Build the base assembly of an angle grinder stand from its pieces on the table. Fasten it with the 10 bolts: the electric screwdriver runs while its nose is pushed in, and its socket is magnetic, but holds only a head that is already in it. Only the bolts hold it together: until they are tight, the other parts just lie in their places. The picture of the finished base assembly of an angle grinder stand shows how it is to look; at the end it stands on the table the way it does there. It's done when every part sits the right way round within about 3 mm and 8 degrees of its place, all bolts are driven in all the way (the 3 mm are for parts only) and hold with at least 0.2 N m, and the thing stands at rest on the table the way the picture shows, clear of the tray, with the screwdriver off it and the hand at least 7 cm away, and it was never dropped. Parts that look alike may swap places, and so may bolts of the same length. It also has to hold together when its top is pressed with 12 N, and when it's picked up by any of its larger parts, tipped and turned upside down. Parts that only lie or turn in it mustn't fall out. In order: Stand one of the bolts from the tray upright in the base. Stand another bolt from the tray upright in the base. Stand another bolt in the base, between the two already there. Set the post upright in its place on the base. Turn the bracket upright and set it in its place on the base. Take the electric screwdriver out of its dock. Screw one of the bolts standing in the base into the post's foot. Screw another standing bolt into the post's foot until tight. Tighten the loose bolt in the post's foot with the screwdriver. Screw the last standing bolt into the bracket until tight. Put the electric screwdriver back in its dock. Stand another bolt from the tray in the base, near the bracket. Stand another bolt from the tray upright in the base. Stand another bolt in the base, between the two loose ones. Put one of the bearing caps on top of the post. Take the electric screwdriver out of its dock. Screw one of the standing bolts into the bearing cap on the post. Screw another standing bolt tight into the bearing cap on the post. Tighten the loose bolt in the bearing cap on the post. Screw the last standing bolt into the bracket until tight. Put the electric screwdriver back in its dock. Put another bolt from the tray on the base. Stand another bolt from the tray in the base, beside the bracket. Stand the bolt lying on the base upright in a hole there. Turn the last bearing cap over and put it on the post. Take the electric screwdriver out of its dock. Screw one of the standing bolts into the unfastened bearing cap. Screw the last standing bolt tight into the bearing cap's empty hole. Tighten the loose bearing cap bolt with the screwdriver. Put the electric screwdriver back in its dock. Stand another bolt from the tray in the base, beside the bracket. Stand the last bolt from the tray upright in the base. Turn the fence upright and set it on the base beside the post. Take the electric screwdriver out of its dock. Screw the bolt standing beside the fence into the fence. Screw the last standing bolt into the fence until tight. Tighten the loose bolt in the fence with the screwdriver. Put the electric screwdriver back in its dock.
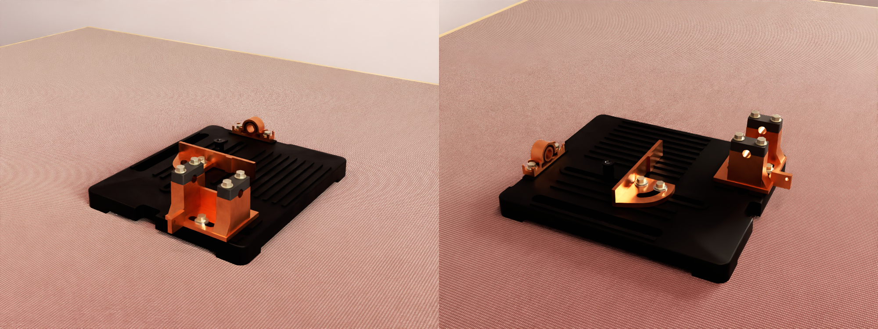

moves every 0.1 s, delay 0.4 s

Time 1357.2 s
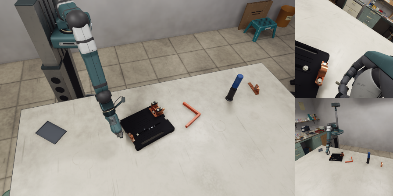C549 R469745402518598508524503403000t518538606i519552607m506545563e427620468

R549499520500492499500
R547501521499492499500
R545503521499493498500
R536508519500494499500
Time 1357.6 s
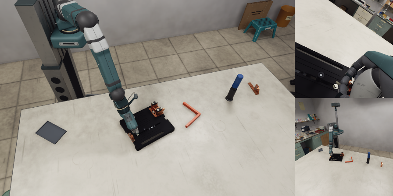C549 R491745409518598509537502407000t518538606i519552607m506545563e436624473

R527512515500496499500
R515514509
R507512504500499499500
R502507501
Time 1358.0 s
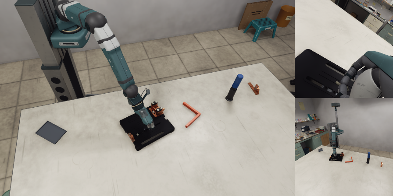C549 R509746417518598511546501411000t518538606i519552607m506545563e443629478

hold
hold
hold
hold
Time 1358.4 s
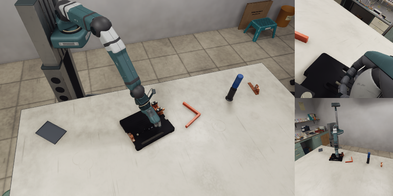C549 R513751419518598511548501412000t518538606i519552607m506545563e445634479

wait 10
Rt501508496
hold
hold
hold
hold
hold
hold
hold
R500502500498497502500
R501505500497493504500
R501507500497493504500
R500506500497495502500
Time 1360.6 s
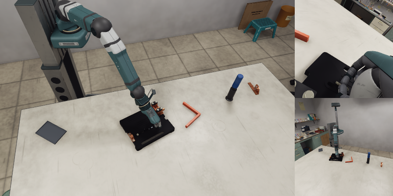C549 R513751419519598511548501412000t518538606i519552607m506545563e445634479

R500504500
hold
hold
hold
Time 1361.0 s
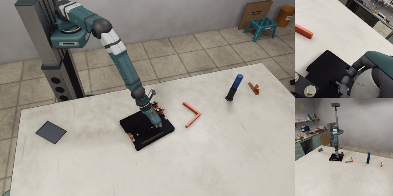C549 R513753419513599508554500416000t518538606i519552607m506545563e446637479

hold
hold
hold
Rt500504498i501495497
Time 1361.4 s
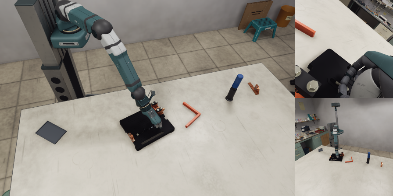C549 R513754419513599507555499417000t518538606i519552607m506545563e446637479

Rt500501500i500499500
Rt500498500i500502500
Rt500496500i499504500
Rt500491501i499511500m500500502
Rt500494500m500499505
Rt500497500i499506500m500500506
Rm500500506
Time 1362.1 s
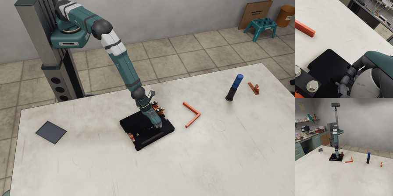C549 R513754419513599507555499417000t518536606i519553607m506545563e446637479

Rt500501500m500500506
Rm500500502
Rm500500502
Rm500500502
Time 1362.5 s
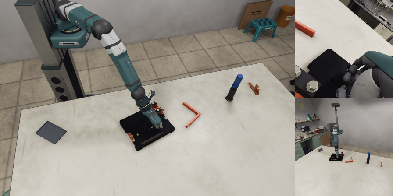C549 R513754419513599507555499417007t518531606i518562608m506544570e446637479

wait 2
Rm500500501
hold
R500497500
R499493500
R498488499
R496486498500501501500
R495486497
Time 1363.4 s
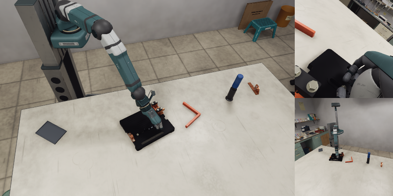C549 R513754419513599507555499417006t518532606i518562608m506544574e446637479

R495489497
R497494498500501500500
hold
hold
